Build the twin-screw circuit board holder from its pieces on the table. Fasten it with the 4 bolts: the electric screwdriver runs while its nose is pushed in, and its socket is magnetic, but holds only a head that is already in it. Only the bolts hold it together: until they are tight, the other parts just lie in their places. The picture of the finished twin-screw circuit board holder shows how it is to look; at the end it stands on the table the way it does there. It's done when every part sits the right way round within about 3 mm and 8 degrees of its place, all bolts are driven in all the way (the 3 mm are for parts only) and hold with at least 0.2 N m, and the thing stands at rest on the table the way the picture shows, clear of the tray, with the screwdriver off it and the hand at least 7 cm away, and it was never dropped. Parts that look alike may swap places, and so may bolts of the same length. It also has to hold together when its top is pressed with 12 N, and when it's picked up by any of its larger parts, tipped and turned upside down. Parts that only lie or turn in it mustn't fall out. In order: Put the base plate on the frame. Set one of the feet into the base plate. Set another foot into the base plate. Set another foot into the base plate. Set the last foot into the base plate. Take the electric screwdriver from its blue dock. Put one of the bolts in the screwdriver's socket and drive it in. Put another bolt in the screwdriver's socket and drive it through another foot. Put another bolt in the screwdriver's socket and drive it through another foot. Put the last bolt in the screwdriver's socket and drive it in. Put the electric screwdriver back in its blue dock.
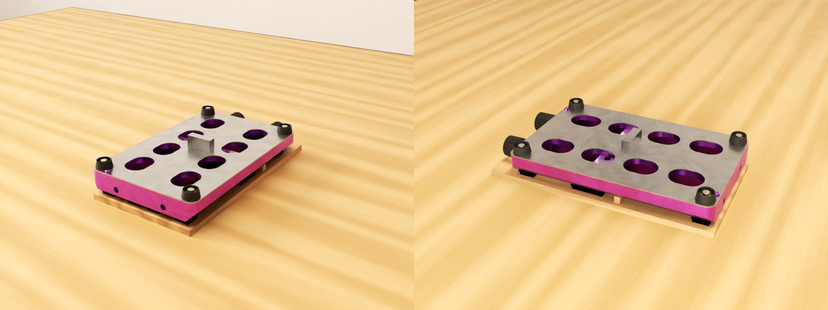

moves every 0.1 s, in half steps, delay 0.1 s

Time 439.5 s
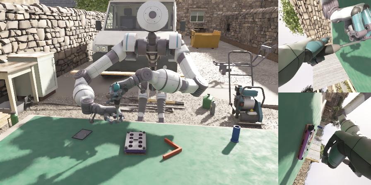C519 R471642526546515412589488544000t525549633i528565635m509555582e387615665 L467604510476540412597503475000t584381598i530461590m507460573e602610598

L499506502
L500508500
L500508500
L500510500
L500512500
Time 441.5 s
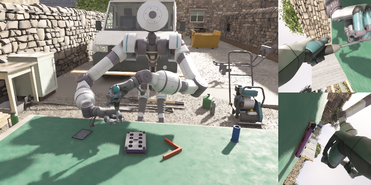C519 R470642526546501411589492546000t527550633i528564635m509555582e390621667 L466607510476541412597503475000t584381598i530461590m507460573e602611599

L502494501
L502492501
L502492501
L502494501
L502494501
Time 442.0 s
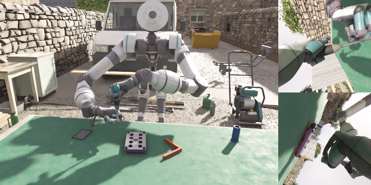C519 R470642526546501411589492546000t526550633i528564635m509555582e390621667 L466605510476541412597503475000t584381598i530461590m507460573e602610599

hold
L499494502
hold
hold
hold
L502496501
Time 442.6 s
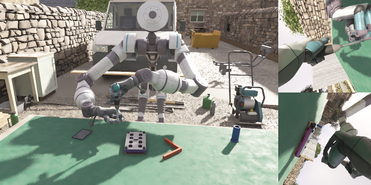C519 R470642526546501411589492546000t525550633i528564635m509555582e390621667 L466605510476540412597503475000t584381598i530461590m507460573e602611599

hold
hold
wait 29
Rt499502499
Rt500501500i500499500
Rt500499500i500501500
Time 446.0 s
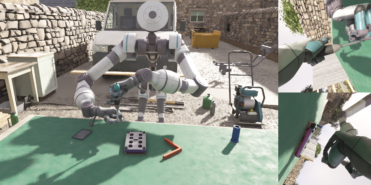C519 R470642526546501411589492546000t525550633i528564635m509555582e390621667 L467605510476540412597503475000t584381597i530461590m507460573e602611599

hold
Rt500498500i500501500
Ri500501500
Rt500496500i499504500
Rt500493500i499510499m500499504
